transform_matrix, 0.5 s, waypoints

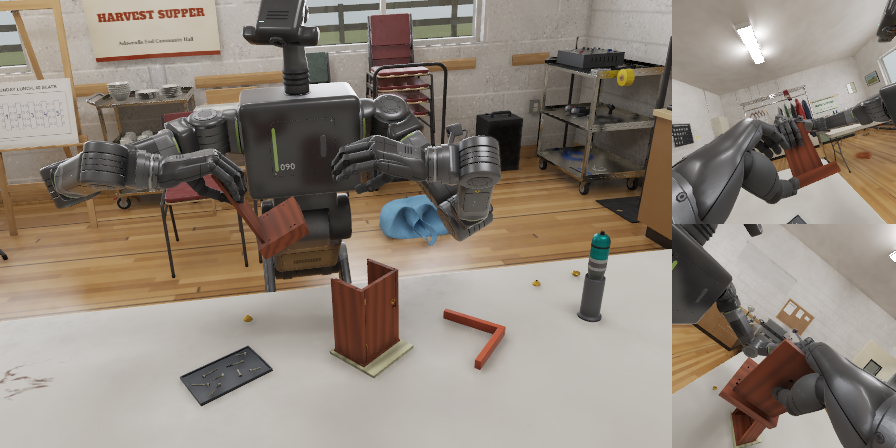R 413 -150 329, -9 61 -79, -9 78 62, 0, tips 18 38 123, 27 54 124, 4 54 124, -12 53 122, -27 54 109. L 443 60 355, -39 -71 -58, -11 66 -74, 44, tips 15 -17 124, 21 -76 125, 4 -77 125, -12 -77 122, -27 -79 109. Base. Camera 1332 -71 654, -91 10 -40, 13 99 -5
right matrix: -0.991 -0.095 -0.095 0.413 -0.133 0.780 0.611 -0.150 0.016 0.618 -0.786 0.329; gripper: 0.000; thumb: 0.018 0.038 0.123; index: 0.027 0.054 0.124; middle: 0.004 0.054 0.124; ring: -0.012 0.053 0.122; little: -0.027 0.054 0.109
left matrix: -0.913 -0.109 -0.393 0.443 0.227 0.665 -0.711 0.060 0.339 -0.739 -0.583 0.355; gripper: 0.044; thumb: 0.015 -0.017 0.124; index: 0.021 -0.076 0.125; middle: 0.004 -0.077 0.125; ring: -0.012 -0.077 0.122; little: -0.027 -0.079 0.109
base: 0.000 0.000 0.000

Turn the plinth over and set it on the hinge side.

right matrix: -0.986 -0.127 -0.112 0.411 -0.169 0.740 0.651 -0.099 0.000 0.660 -0.751 0.351; thumb: 0.018 0.063 0.112; index: 0.019 0.038 0.116; middle: 0.004 0.051 0.122; ring: -0.012 0.050 0.120; little: -0.026 0.053 0.109
left matrix: -0.914 -0.110 -0.391 0.443 0.225 0.665 -0.712 0.060 0.338 -0.739 -0.583 0.355; middle: 0.004 -0.076 0.125; little: -0.028 -0.079 0.109
